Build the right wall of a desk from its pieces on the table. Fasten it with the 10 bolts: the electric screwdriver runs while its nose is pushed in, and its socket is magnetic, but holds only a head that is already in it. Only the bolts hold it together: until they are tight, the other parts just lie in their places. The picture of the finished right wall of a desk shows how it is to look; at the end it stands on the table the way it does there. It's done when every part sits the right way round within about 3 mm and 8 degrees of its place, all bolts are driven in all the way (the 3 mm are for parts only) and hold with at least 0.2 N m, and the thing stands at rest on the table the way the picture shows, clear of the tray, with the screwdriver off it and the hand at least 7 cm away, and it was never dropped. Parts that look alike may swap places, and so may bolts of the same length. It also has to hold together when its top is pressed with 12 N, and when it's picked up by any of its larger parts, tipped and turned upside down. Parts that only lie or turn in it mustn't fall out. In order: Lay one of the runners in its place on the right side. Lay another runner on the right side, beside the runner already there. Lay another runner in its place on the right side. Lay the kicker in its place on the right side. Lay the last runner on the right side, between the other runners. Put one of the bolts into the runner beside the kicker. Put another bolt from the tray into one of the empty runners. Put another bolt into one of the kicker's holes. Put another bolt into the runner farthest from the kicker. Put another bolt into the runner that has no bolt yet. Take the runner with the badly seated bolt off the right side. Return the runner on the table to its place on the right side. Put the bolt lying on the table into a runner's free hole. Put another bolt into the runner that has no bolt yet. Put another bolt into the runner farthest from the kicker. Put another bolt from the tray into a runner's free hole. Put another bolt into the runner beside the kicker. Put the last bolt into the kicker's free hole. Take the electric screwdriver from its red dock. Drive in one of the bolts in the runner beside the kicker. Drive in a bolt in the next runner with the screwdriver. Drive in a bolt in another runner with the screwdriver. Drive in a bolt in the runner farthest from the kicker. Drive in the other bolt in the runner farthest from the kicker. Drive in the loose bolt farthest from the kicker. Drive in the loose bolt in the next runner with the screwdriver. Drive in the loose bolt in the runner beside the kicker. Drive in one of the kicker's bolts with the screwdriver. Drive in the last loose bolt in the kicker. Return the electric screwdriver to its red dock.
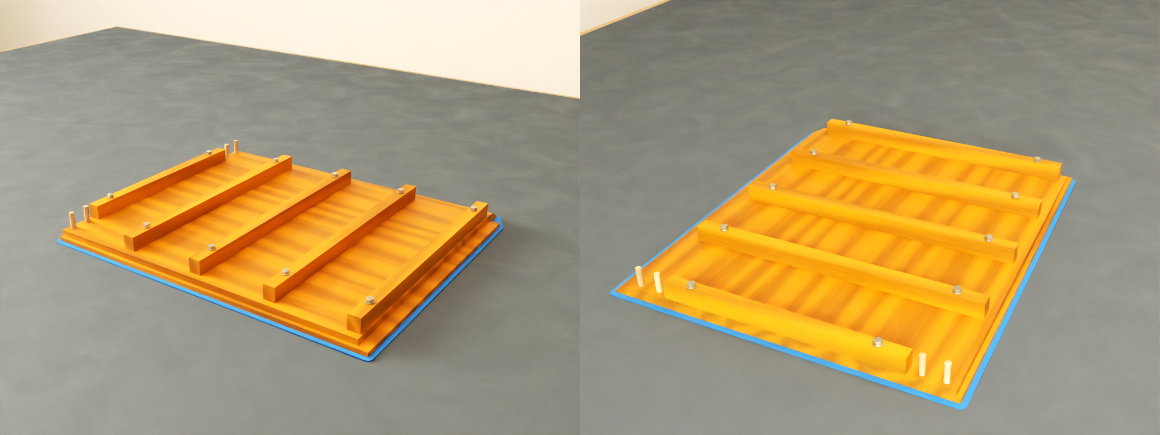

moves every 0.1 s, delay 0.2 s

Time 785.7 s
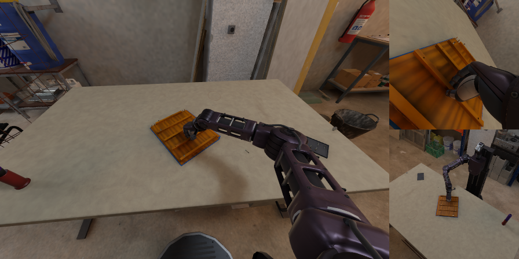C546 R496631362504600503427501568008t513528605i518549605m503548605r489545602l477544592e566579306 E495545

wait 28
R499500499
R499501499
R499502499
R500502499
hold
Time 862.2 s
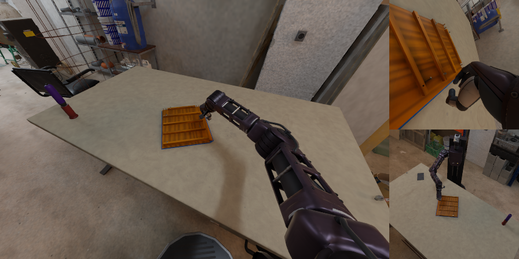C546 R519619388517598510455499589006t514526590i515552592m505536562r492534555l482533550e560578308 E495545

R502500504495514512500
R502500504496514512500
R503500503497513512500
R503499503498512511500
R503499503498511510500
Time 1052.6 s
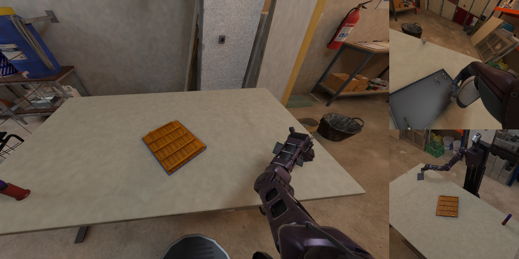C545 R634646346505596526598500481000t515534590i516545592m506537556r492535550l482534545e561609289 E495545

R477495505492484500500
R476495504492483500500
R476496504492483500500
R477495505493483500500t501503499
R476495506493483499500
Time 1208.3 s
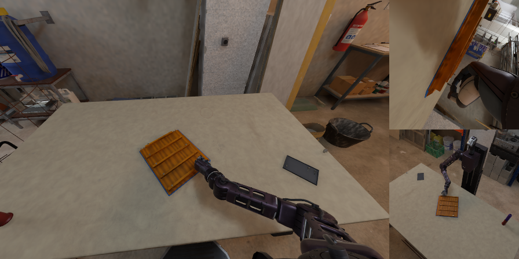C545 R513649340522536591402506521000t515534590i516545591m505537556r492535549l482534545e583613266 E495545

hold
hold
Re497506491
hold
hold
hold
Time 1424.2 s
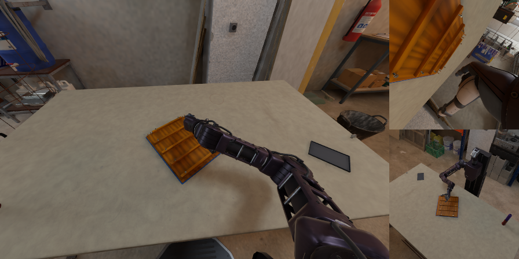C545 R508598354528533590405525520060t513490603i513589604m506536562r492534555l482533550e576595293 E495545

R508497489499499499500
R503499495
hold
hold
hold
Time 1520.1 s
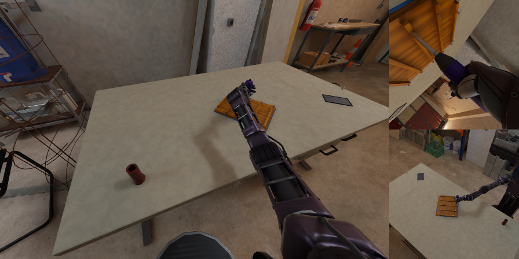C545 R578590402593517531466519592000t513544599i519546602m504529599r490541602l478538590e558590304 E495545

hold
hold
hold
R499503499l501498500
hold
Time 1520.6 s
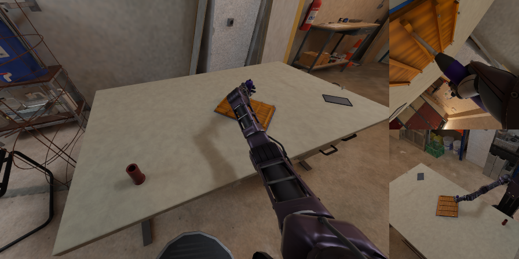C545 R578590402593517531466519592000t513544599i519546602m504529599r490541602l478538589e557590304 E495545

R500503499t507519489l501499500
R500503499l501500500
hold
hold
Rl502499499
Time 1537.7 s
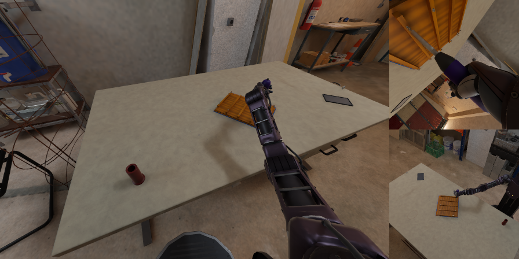C546 R593586392594517531466521592000t513544599i519547602m504529599r490541602l478538589e568595296 E495545

R499501499
hold
R499499498
R499499498
R499500499
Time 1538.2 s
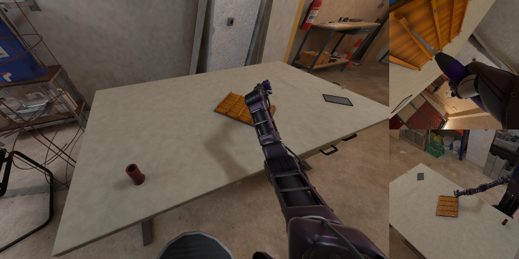C546 R593587392594517531466521592000t513544599i519547602m504529599r490541602l478538589e568596296 E495545

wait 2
R499500499
hold
R499499499
hold
Rl501500500
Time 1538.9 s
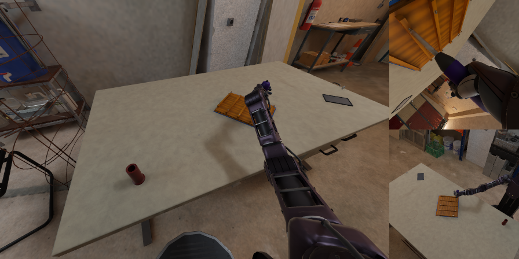C546 R593587392594517531466521592000t513544599i519547602m504529599r490541602l478538589e568596296 E495545

hold
hold
Rl501499499
hold
hold
Rm500498498l500499500
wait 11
Rl502499500
Rm500499500
hold
hold
hold
hold
hold
hold
hold
hold
hold
Rm500498498
hold
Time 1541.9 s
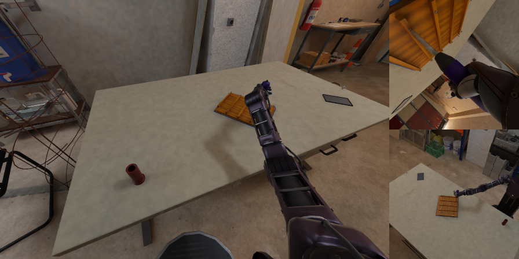C546 R593587392593517531466521592000t513544599i519547602m504529598r490541602l478538590e568596296 E495545

hold
Rm500499499
Rm500499500
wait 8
Rm500498499
hold
hold
hold
hold
Rl501499499
hold
hold
Rl501499499
Rm500498498
hold
Rl500499500
R499501498
R499502498
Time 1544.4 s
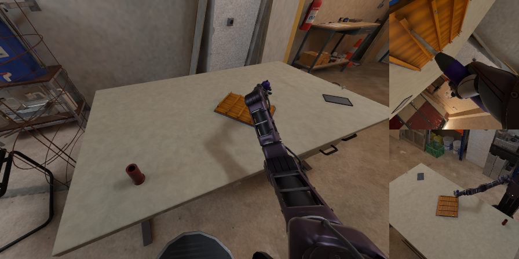C546 R593587392594517531466520592000t513544599i519547602m504529598r490541602l478538589e568596296 E495545

R499502499
R499502500
R499502500
R499503499
hold
hold
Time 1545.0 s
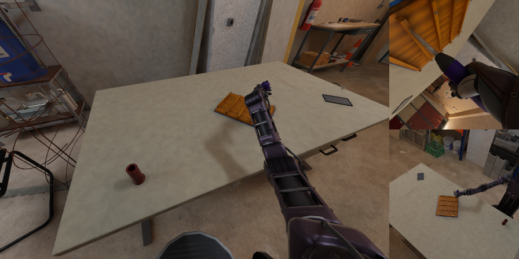C545 R593588392593518531466520592000t513544599i519547602m504529598r490541602l478538589e568596296 E495545

R499502499
hold
hold
R499503500
hold
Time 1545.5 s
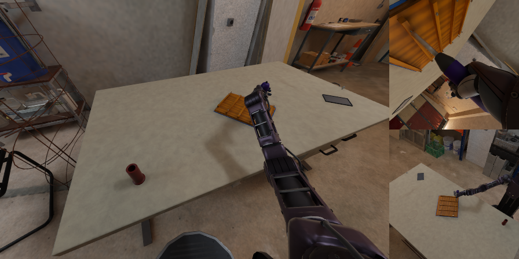C545 R593588392593518531466520592000t513544599i519547602m504529598r490541602l478538589e568596296 E495545

Rl502499500
hold
hold
hold
Rm500499500
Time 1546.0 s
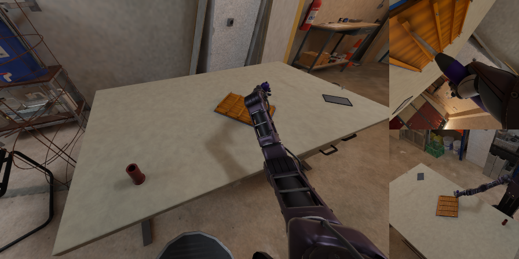C545 R593589392593518531466520592000t513544599i519547602m504529598r490541602l478538590e568596296 E495545

hold
hold
hold
hold
R499502499
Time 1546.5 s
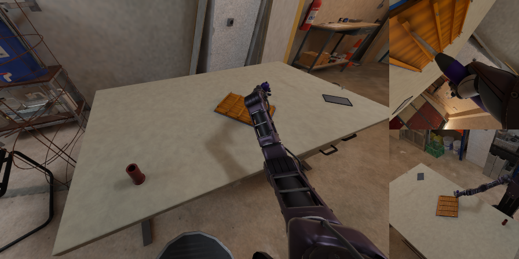C545 R593589392593518531466520592000t513544599i519547602m504530599r490541602l478538590e568596296 E495545

hold
hold
Rm500498498
hold
hold
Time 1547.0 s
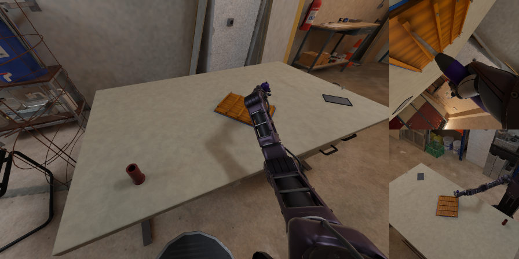C545 R593589392593518531466520592000t513544599i519547602m504529599r490541602l478538590e568597296 E495545

Rm500499499
Rm500499500
hold
hold
hold
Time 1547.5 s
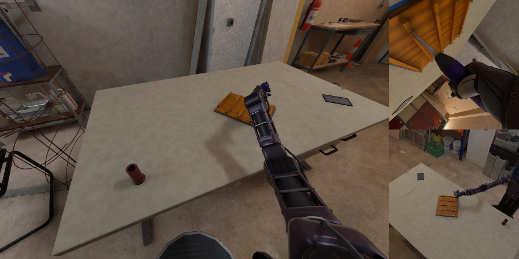C545 R593589392593518531466520592000t513544599i519547602m504530599r490541602l478538590e568597296 E495545

hold
hold
hold
hold
hold
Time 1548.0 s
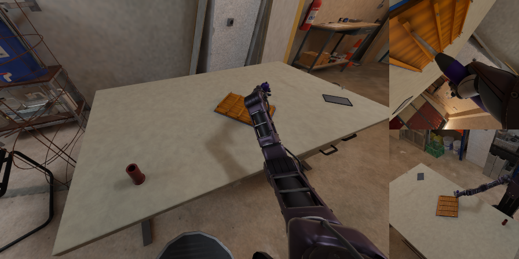C545 R593589392593518531466520592000t513544599i519547602m504530599r490541602l478538590e568597296 E495545

hold
R500502500
hold
R499503499
hold
hold
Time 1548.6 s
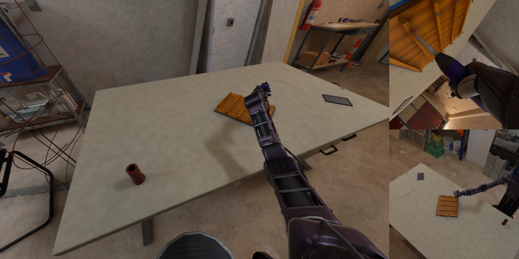C545 R593589392593518531466520592000t513544599i519547602m504530599r490541602l478538590e568597296 E495545

Rm500498498
R499503500
hold
Rm500499499
Rm500499500
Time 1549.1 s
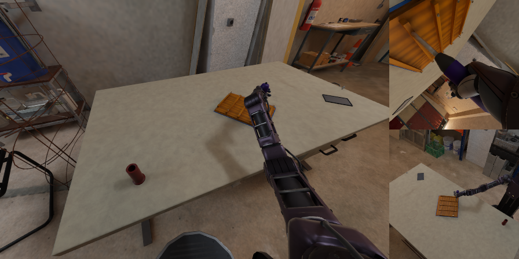C545 R593590392593518531466520592000t513544599i519547602m504529598r490541602l478538590e568597296 E495545

R499503500
hold
R499503499
hold
Rl502499499
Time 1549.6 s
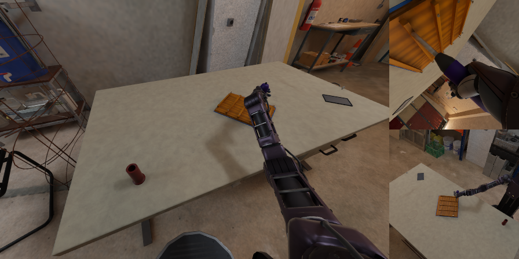C545 R593590392593518531466520592000t513544599i519547602m504530599r490541602l478538590e568597296 E495545

R500503500
hold
R499503500l501498499
hold
Rm500498498
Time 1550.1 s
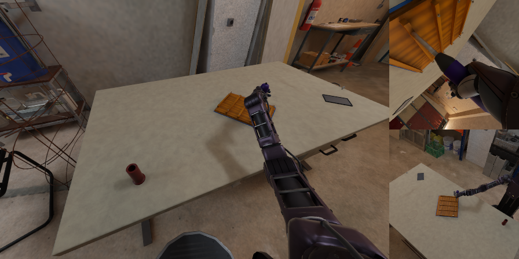C545 R593590392593518531466520592000t513544599i519547602m504530599r490541602l479538589e568597296 E495545

R499503499l501500500
hold
hold
R499503500
hold
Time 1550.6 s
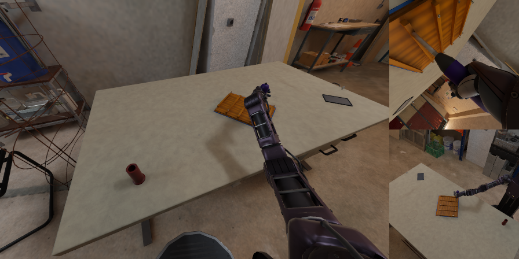C545 R593590392593518531466520592000t513544599i519547602m504529598r490541602l478538589e568597296 E495545

R499503500
hold
Rm500499500
R499503499
hold
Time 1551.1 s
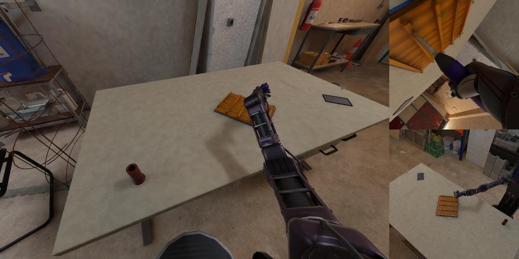C545 R593590392593518531466520592000t513544599i519546602m504529598r490541602l478538589e568597296 E495545

hold
R499504500
hold
R499503500l502499500
hold
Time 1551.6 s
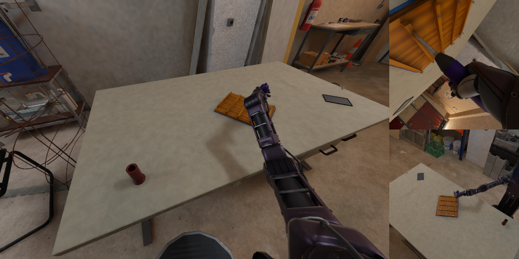C545 R593591392593518531465520592000t513544599i519546602m504529599r490541602l478538589e568597296 E495545

hold
Rl502499499
hold
hold
R499504499l501499499
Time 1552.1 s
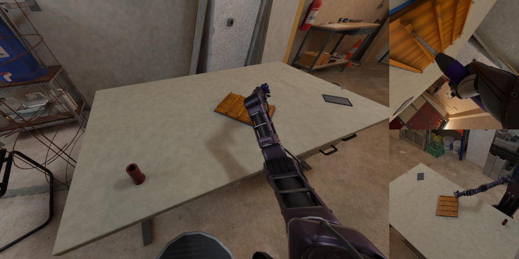C545 R593590392593518531466520592000t513544599i519546602m504529599r490541602l478538589e568597296 E495545

hold
R499503500
hold
Rm500498498l501499500
hold
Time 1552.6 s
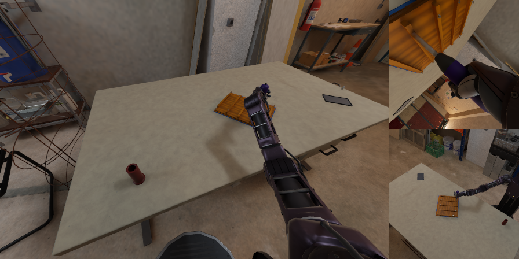C545 R593591392593518531466520592000t513544599i519546602m504529599r490541602l478537589e568597296 E495545

hold
Rm500499499l501500500
hold
Rm500499500
Rl502499500
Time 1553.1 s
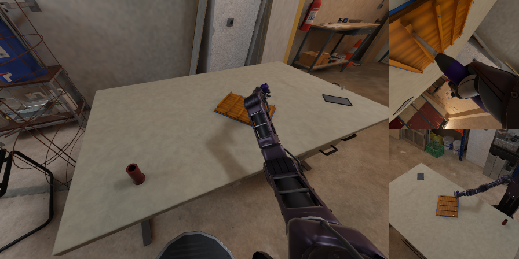C545 R593591392593518531466520592000t513544599i519546602m504529598r490541602l478538589e568597296 E495545

hold
hold
hold
hold
hold
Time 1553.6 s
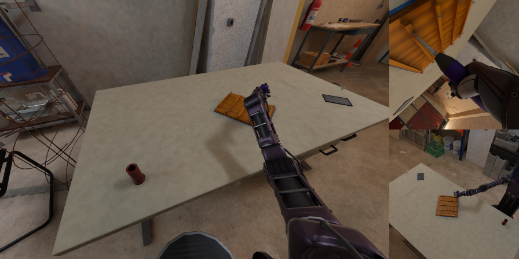C545 R593591392593518531466520592000t513544599i519546602m504530599r490541602l478538590e568597296 E495545

hold
hold
hold
hold
hold
